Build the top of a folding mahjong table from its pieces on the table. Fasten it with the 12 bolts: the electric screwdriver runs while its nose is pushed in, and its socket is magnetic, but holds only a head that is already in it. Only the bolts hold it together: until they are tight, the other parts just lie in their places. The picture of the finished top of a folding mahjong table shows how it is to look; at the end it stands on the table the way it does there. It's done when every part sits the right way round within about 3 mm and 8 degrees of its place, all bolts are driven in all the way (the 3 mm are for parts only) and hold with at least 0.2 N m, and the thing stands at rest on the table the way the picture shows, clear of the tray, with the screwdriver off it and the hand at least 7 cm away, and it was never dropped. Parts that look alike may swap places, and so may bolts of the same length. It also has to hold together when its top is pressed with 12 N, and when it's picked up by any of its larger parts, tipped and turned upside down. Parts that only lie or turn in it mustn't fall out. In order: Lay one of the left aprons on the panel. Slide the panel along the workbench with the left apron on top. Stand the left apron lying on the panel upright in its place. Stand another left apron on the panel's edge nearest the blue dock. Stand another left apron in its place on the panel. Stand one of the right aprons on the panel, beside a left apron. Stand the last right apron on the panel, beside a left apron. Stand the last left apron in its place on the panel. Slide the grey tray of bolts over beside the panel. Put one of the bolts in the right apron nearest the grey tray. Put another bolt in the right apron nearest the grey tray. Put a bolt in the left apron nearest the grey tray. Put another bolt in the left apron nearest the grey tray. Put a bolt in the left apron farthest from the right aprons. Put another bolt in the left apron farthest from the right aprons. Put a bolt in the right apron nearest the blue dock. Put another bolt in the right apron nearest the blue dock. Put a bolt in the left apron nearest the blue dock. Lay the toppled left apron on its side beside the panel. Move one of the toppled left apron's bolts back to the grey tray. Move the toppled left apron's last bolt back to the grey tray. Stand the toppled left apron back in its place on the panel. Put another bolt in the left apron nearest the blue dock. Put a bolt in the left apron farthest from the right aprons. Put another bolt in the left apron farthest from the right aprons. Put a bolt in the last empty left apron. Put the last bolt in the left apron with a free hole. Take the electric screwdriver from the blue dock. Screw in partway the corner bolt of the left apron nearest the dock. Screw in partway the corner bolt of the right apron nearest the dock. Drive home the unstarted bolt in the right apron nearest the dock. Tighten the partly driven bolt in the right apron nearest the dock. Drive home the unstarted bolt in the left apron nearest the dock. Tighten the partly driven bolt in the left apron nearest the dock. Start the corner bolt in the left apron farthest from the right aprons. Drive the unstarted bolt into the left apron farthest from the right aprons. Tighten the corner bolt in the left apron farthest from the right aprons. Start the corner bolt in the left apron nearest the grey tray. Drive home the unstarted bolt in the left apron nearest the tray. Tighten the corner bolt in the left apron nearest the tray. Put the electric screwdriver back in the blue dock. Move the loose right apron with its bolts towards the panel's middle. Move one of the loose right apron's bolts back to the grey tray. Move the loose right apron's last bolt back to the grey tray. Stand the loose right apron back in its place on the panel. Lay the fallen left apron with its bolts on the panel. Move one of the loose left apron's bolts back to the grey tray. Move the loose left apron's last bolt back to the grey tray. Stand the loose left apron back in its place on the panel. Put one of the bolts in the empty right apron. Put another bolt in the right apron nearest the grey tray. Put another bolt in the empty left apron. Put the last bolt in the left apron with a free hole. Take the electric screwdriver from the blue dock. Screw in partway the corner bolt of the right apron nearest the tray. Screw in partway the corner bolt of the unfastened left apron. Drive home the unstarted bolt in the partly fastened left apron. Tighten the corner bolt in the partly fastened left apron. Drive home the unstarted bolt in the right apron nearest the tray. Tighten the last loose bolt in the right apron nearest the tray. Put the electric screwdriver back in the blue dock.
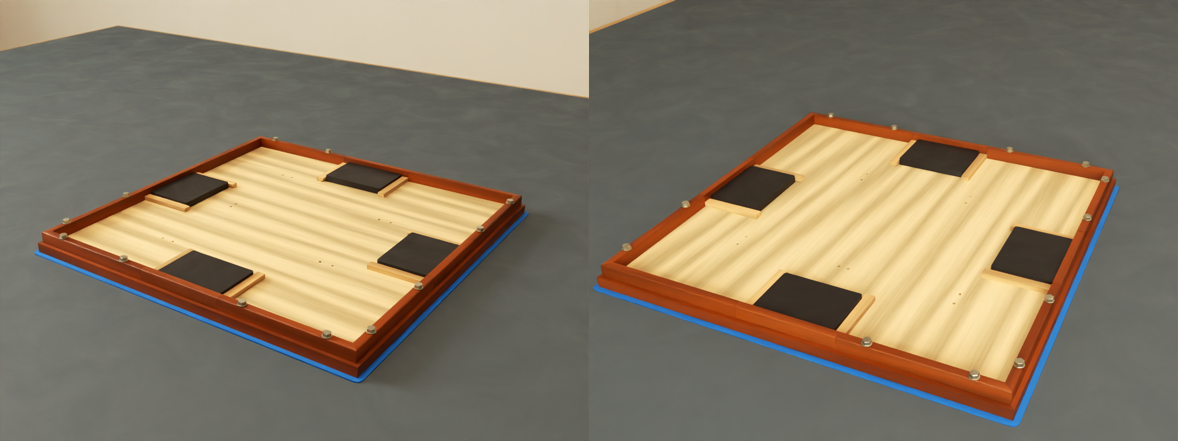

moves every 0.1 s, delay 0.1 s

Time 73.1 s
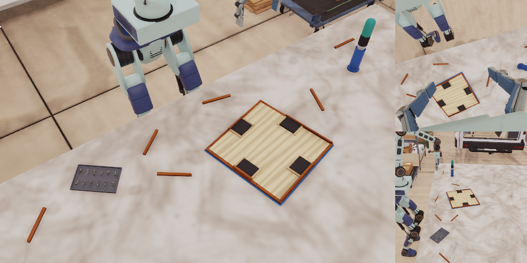C551 R548699529500600500583500556138e476596567

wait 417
R500499500
R500497500
R499494500500501500497
R497492499500504500500
R495496497500509500488
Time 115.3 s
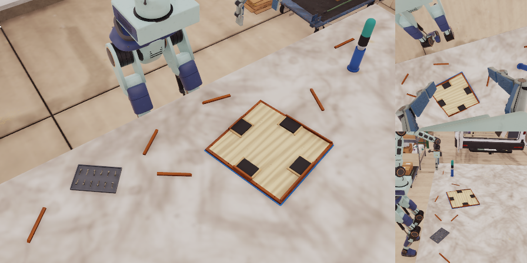C551 R548697529500600500584500555135e474596567

R489510493500518500500
R484525490500526500480
R480536488500531500500
R478542488500534500477
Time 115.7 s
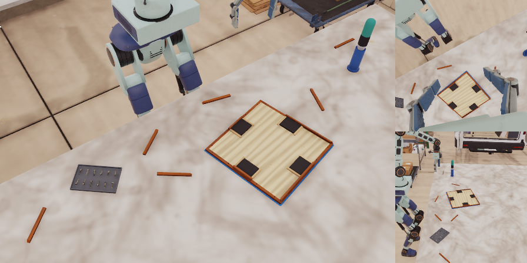C551 R544701527500600500594500533114e474595567

R478545487500535500500
R478546486500535500479
R479546487500534500500
R479547488499533500480
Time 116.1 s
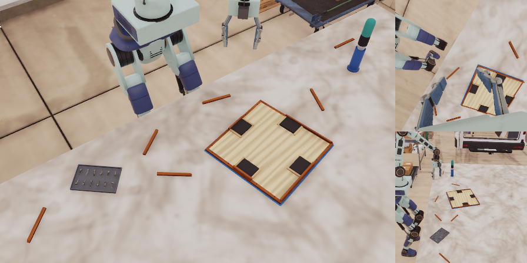C551 R533723520500600501597500475076e482598562

R478547488499533500500
R479546488499533500481
R479546487500533500500
R480545487500531500486
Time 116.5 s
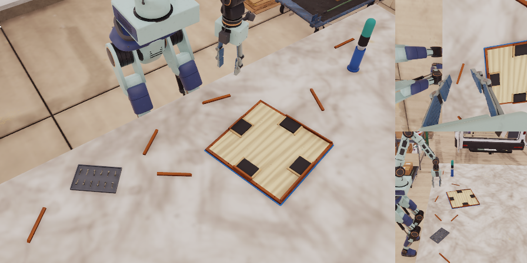C551 R525741515500600500576500435052e491602557

R482544488499527500500
R485541491499523500497
R489534495499516500500
R494526497499509499500
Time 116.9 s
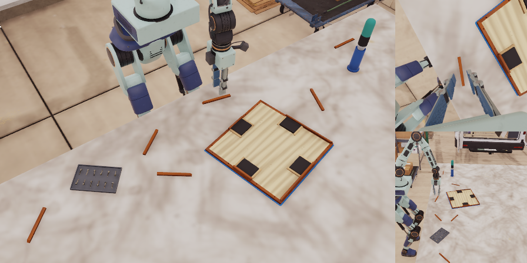C551 R517763510499600500540501408034e503613542

R499516499
R500508500500500500500
hold
hold
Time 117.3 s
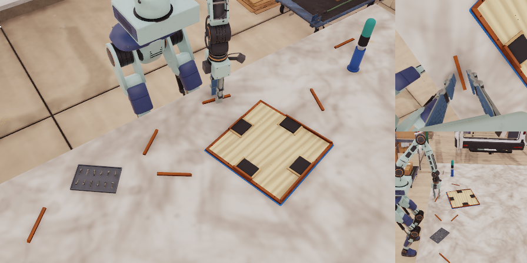C551 R516769510499600500536500407034e505616538

hold
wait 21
R500501500500500500494
R500502500
R500504501500500500485
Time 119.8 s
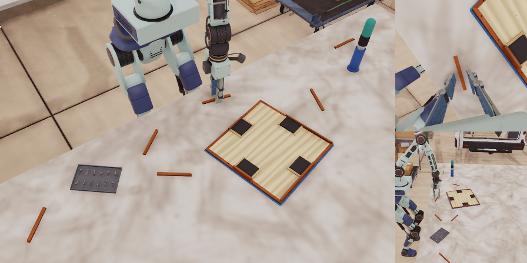C551 R516769510500600500536500407034e505616538

R500506501
R500506501
R500504500500500500497
R500502500
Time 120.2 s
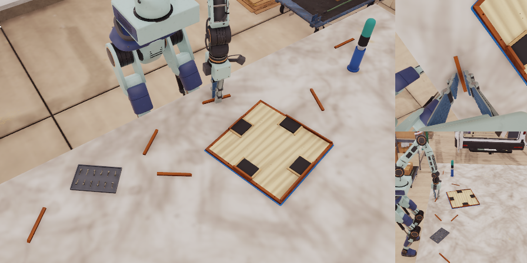C551 R516771510499600500536500407017e506618536

hold
hold
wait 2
R500501500500500500484
hold
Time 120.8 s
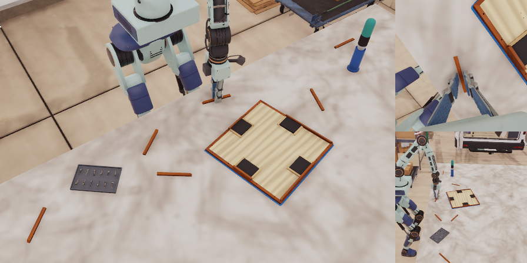C551 R516772510500600500536500407014e506618536

hold
hold
hold
hold
R500500500
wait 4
R500499500
R500496500
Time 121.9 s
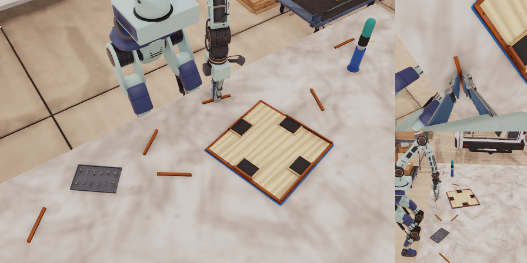C551 R516772510500600500536500407009e506618536

R500492499500499500500
R501487497500498500500
R503484489500493500500
R506482479500485500500
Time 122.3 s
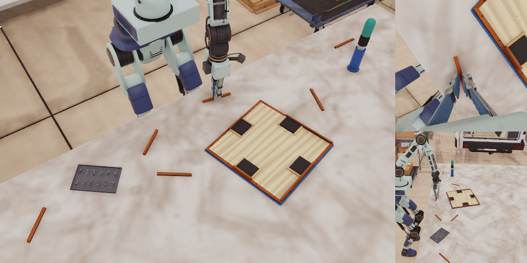C551 R516767509500600500538500408009e504615539

R509484469500477500500
R512487460500471500500
R513491456500468500500
R514493453500466500500
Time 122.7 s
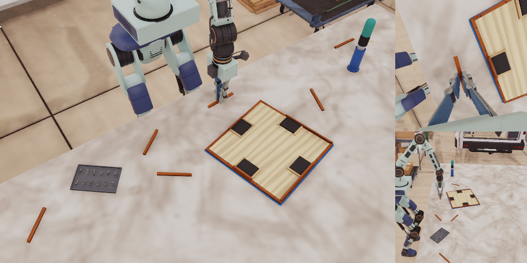C551 R520761497500600500565500424009e502615537

R514495453500465500500
R514496452500464500500
R514498452499465499500
R514498453499465499500
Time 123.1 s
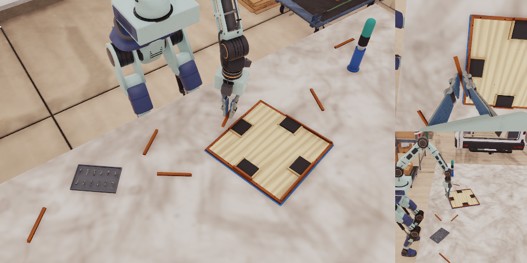C551 R527759474499600501596501473009e499623522

R514499453499465499500
R515500453499465499500
R515501452499465499500
R515503452500465500500
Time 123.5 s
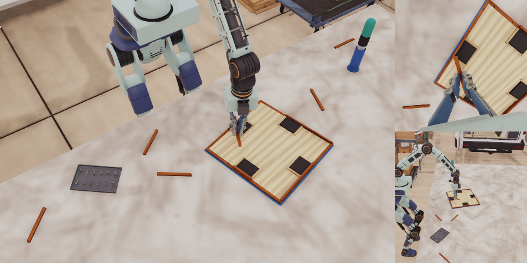C551 R534758453500600500597500526009e497634510

R513505454500467500500
R512506458499470499500
R510505468498477499500
R507504480498485499500
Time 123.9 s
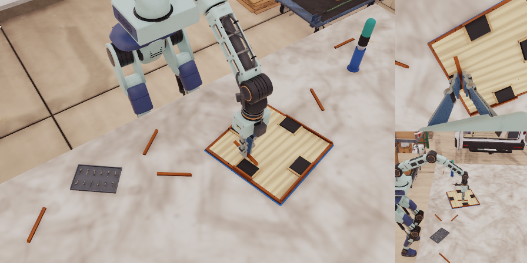C551 R538760437500600501577499564009e497648501

R504503490499492499500
R501501496
hold
hold
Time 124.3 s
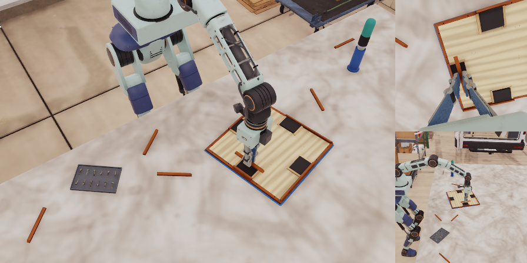C551 R540761431500600500567499574009e497654498

hold
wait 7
R500502500
R500505500
R499510500
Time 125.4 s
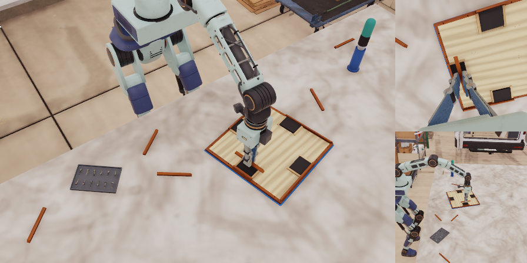C551 R540762431500600500567500574009e497655498

R499512501
R500512501
R501509500
R500506500
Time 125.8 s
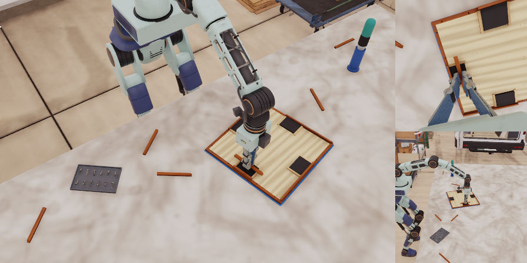C551 R540767431500600500567500574009e498657497

R500503500
R500501500
R500501500
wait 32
R500501500500500500515
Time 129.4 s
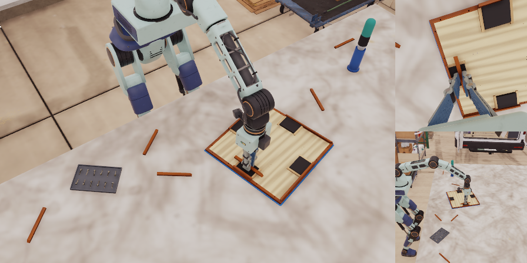C551 R540768431501600500567500574009e498658497

R500501500500500500509
hold
hold
hold
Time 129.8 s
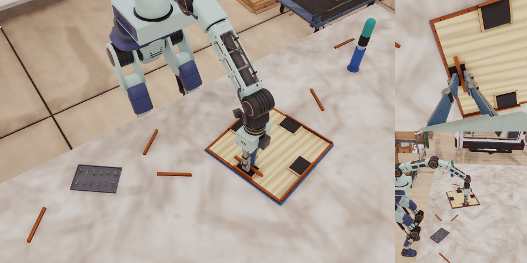C551 R540768431501600500567500574018e498658497

R500500500
R500497500
R500491501500498500505
R499485503500496500508
R499482510500489500500
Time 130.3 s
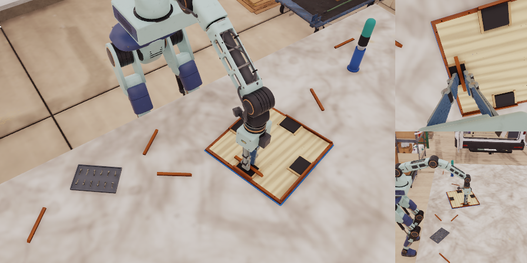C551 R540764432500600500565500576027e497655498

R499482518500481500508
R499484526500473500500
R498488532500466500509
R497492535500464501500
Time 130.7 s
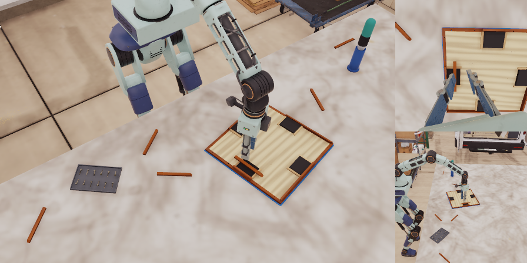C551 R539758441501600500538500593039e494645501

R497494535501464501510
R498495534501464500500
R498496534501464500509
R498498535501464500500
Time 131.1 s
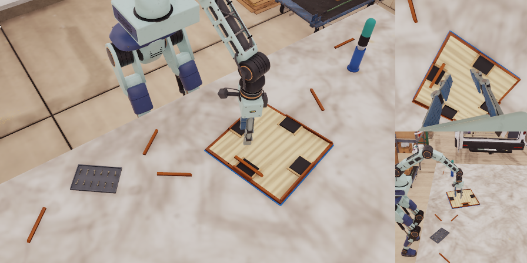C551 R538756456500600500484500599059e489634506

R498500535500464500506
R498504531500467500500
R498509526501472501500
R499514518501481501500
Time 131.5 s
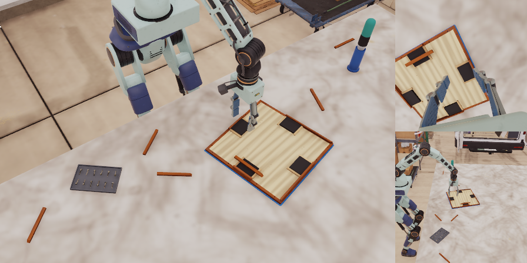C551 R537757471500600500433500574071e485627509

R499516511501489500500
R500513505
R500509501500499500505
R500505500
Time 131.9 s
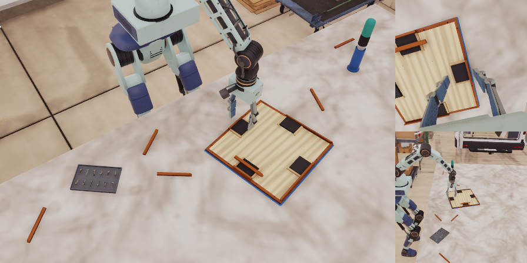C551 R536763474500600500426500567071e486629508

hold
R499500500500500500496
R500500500
hold
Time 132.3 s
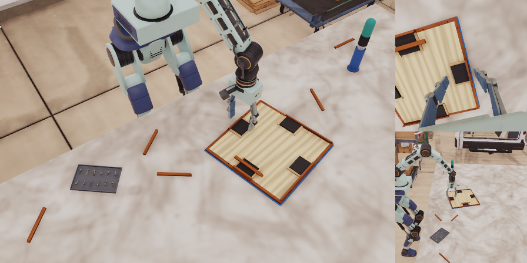C551 R536763474500600500426500567072e486629508

hold
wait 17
R500501500500500500503
R500503500
R500505500500500500490
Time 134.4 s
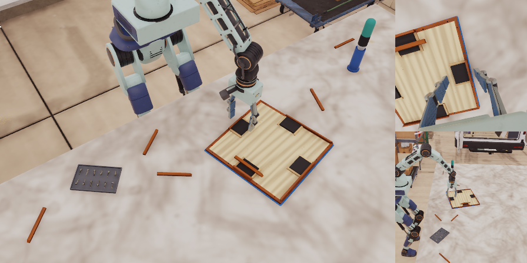C551 R536764474500600500426500567075e486630508

R500508500
R500510501500500500490
R500509501
R500507500
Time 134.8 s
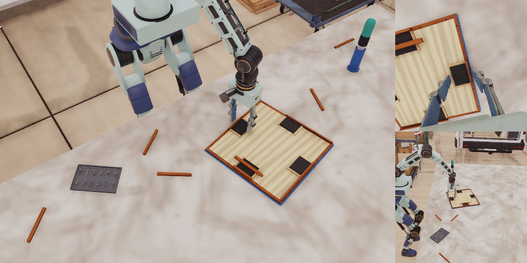C551 R536767475500600500426500567063e487632506

R500505500
R500503500
hold
R500500500500500500503
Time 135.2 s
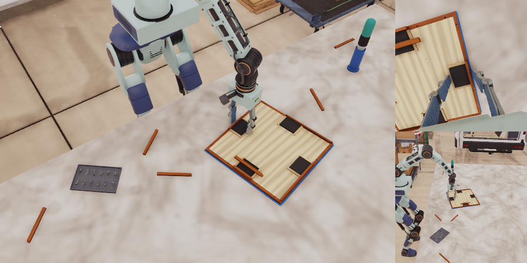C551 R536769475500600500426500567063e488633506

R500500500500500500503
R500500500500500500503
R500500500500500500496
hold
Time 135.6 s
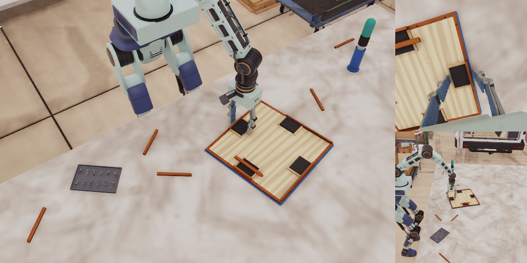C551 R536769475500600500426500567066e488633506

hold
hold
hold
R500500500500500500478
hold
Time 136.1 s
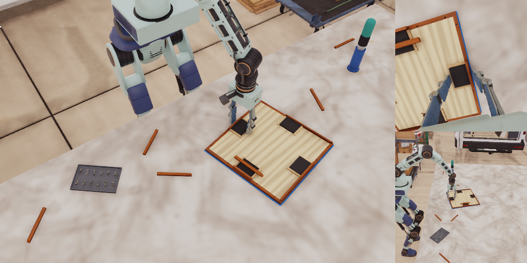C551 R536769475500600500426500567053e488633506

R500500500
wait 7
R500500501
R499500503500501500500
R497500508
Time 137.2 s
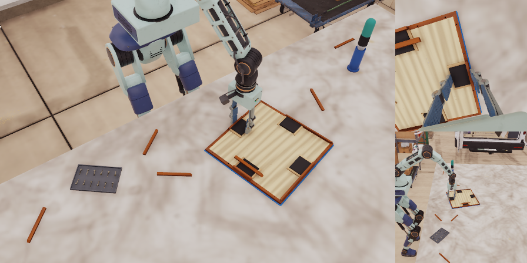C551 R536769475500600500426500567052e488633506

R494500514500503500500
R491500522501504500500
R488500528502505501500
R488500530502506502500
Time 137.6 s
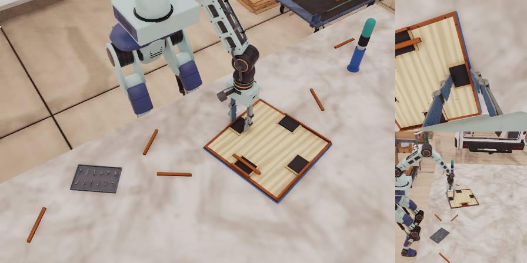C551 R535769479501600498428502569052e488629509

R488500530503506502500
R488500530503506501500
R487500531503507501500
R487500530503507502500
